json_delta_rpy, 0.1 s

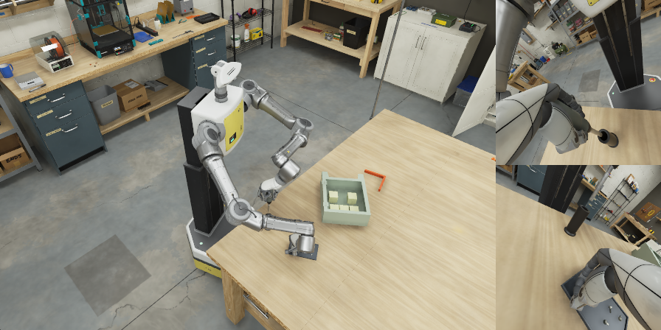R 601 -318 5, 0 0 -100, -57 82 0, 0, tips 19 45 121, 20 57 122, 7 48 70, -11 46 62. L 424 -229 237, 8 0 -100, 94 34 7, 22, tips 15 -31 133, 25 -69 135, 7 -69 134, -11 -46 61. Base. Camera 844 -1337 1554, -32 66 -68, 91 42 -1

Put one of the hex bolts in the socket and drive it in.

{"right": {"position": {"x": 0.5, "y": -0.9, "z": 0.9}}, "left": {"grip": 0.07}}
